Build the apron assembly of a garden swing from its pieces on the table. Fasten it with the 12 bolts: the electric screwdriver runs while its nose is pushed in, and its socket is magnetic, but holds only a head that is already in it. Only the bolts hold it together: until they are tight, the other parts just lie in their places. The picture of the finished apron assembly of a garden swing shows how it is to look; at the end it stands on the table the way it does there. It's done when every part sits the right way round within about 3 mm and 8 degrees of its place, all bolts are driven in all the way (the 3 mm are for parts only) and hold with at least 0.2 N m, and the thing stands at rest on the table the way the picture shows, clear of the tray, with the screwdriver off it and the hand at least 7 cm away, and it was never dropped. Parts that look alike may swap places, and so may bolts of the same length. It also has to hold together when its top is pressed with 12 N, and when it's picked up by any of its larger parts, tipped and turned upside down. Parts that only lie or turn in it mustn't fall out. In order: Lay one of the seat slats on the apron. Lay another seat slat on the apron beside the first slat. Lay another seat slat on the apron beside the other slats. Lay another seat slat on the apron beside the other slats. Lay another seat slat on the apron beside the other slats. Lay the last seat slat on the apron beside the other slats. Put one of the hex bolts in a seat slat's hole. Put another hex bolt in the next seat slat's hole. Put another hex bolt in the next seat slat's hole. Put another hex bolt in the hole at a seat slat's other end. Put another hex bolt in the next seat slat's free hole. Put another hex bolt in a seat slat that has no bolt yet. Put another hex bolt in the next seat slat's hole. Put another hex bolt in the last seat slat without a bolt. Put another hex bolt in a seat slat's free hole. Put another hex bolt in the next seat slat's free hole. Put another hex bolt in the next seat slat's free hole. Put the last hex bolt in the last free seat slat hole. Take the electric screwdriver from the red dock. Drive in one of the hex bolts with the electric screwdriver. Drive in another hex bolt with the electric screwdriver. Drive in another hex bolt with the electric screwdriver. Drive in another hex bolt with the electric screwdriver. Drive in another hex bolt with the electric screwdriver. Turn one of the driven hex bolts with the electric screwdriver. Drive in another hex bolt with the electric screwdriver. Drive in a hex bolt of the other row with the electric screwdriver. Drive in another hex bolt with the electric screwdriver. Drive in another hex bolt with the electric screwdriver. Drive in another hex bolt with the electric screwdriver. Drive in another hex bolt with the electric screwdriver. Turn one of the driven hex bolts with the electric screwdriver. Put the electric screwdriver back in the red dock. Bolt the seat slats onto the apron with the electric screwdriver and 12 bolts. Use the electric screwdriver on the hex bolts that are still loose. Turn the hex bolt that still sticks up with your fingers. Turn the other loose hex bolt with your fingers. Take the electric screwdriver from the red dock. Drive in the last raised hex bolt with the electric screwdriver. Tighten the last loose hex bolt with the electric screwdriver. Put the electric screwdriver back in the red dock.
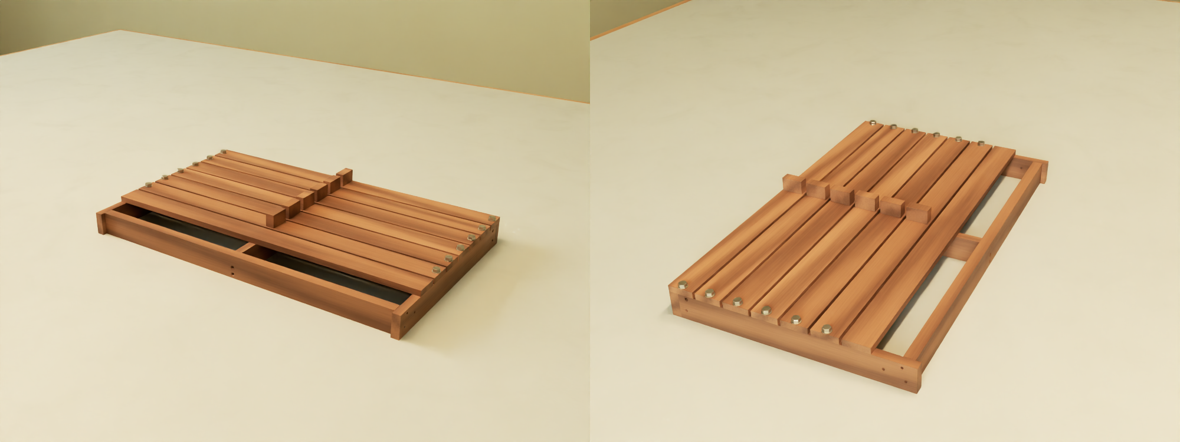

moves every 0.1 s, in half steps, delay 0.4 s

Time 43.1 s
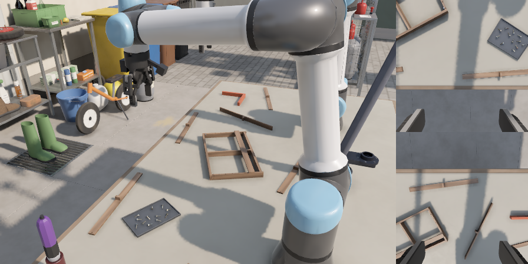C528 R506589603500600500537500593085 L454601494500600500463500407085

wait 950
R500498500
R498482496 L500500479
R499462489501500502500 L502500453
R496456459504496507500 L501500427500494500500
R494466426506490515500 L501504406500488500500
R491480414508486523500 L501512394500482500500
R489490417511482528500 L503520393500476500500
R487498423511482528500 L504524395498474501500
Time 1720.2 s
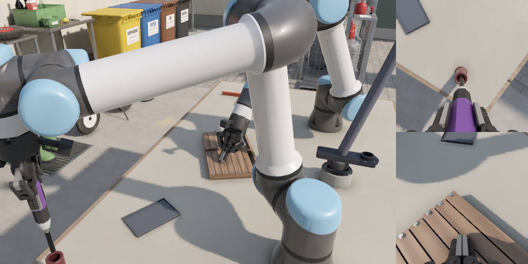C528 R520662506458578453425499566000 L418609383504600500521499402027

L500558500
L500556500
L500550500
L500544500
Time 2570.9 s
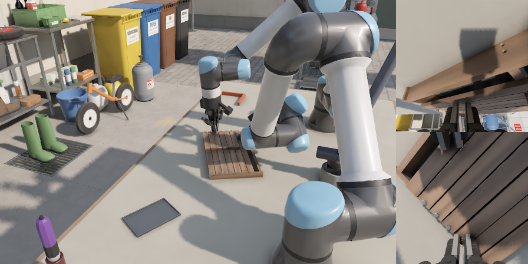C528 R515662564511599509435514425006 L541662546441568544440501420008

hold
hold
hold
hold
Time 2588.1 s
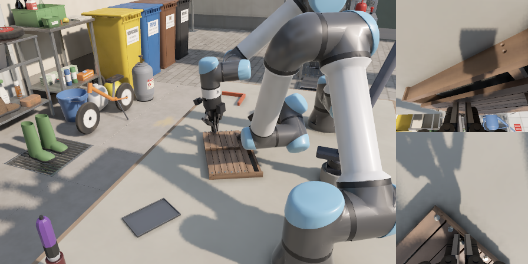C528 R515662564510599510565486575006 L541662546441568544440501420008

hold
hold
hold
hold
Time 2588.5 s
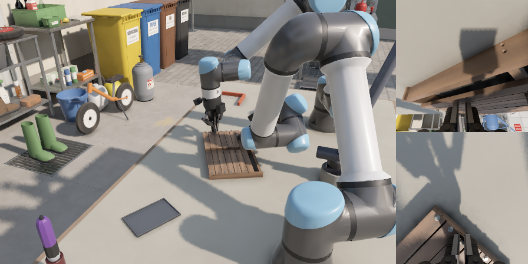C528 R515662564510599510565486575006 L541662546441568544440501420008

hold
hold
hold
hold
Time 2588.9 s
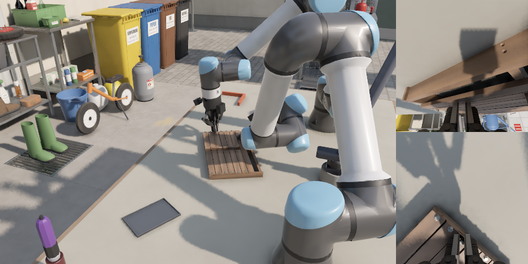C528 R515662564510599510565486575006 L541662546441568544440501420008

hold
hold
hold
hold
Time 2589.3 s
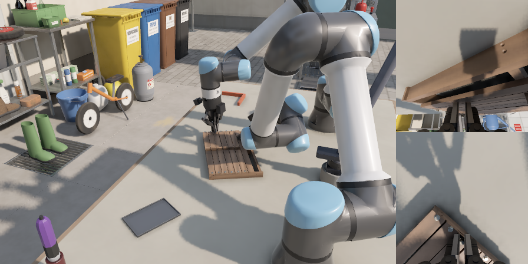C528 R515662564510599510565486575006 L541662546441568544440501420008

hold
hold
hold
hold
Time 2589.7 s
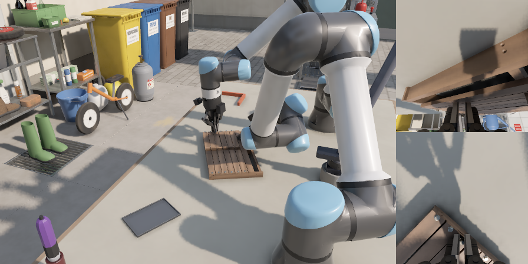C528 R515662564510599510565486575006 L541662546441568544440501420008

hold
hold
hold
hold
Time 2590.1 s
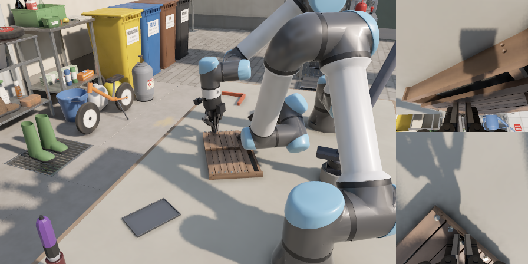C528 R515662564510599510565486575006 L541662546441568544440501420008

hold
hold
hold
hold
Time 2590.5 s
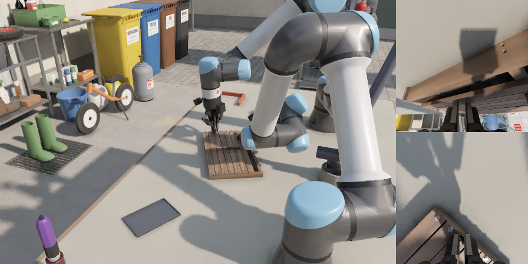C528 R515662564510599510565486575006 L541662546441568544440501420008

hold
hold
hold
hold
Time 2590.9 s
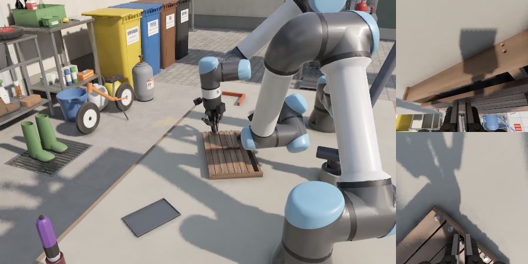C528 R515662564510599510565486575006 L541662546441568544440501420008

hold
hold
hold
hold
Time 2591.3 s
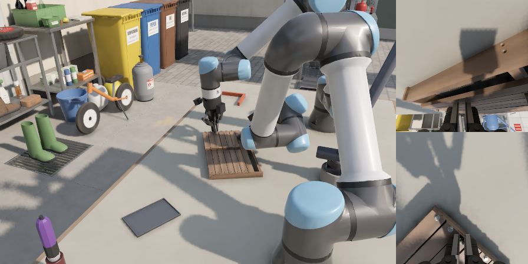C528 R515662564510599510565486575006 L541662546441568544440501420008

hold
hold
hold
hold
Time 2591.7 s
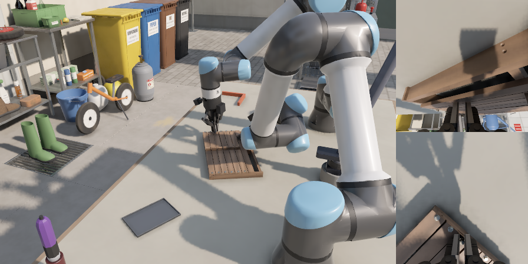C528 R515662564510599510565486575006 L541662546441568544440501420008

hold
hold
hold
hold
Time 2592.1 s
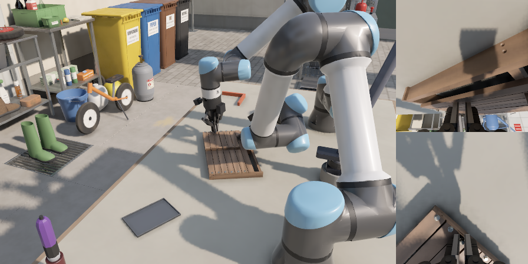C528 R515662564510599510565486575006 L541662546441568544440501420008

hold
R500508500500502500500
R500508500501512502500
R500508500502526504500
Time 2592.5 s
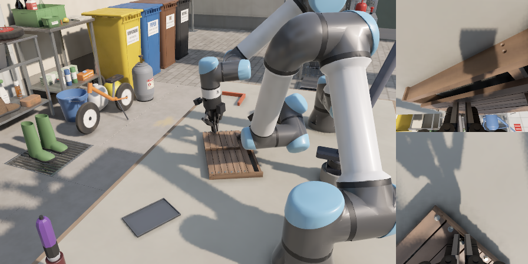C528 R515662564510599510565486575006 L541662546441568544440501420008

R503508501503534505500
R503508501503538505500
R503508501504538503500
R503508501504538503500
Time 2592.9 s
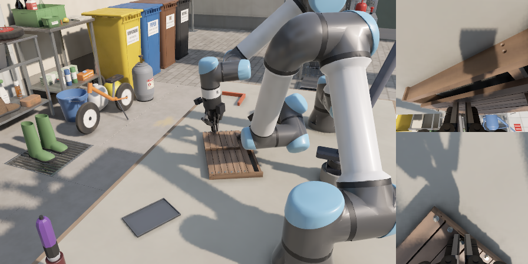C528 R515662564510599510572486568006 L541662546441568544440501420008

R503508501504536503500
R503508501504536503500
R503508501504538503500
R503508501502538504500
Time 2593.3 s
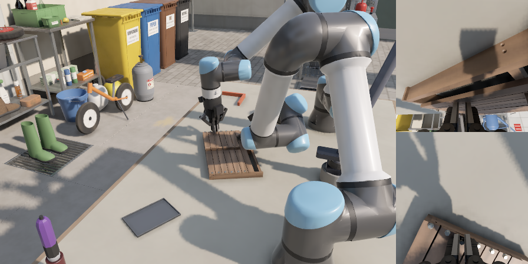C528 R515662564510599510588487545006 L541662546441568544440501420008

R503508501501526502500
hold
hold
R503508501500502500500
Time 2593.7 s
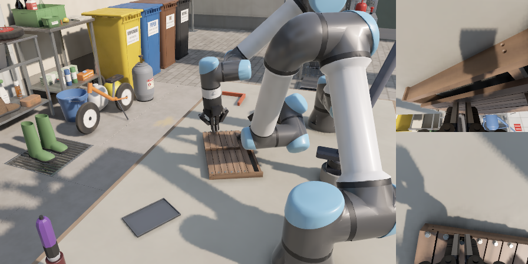C528 R515662564510599510597489519006 L541662546441568544440501420008

hold
hold
hold
hold
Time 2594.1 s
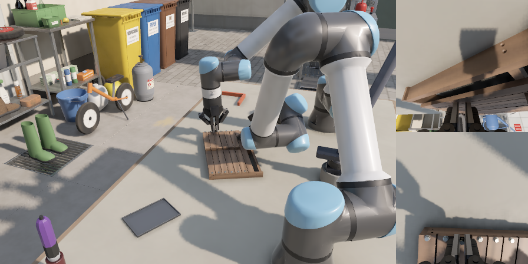C528 R515662564509599510598489515006 L541662546441568544440501420008

hold
hold
hold
hold
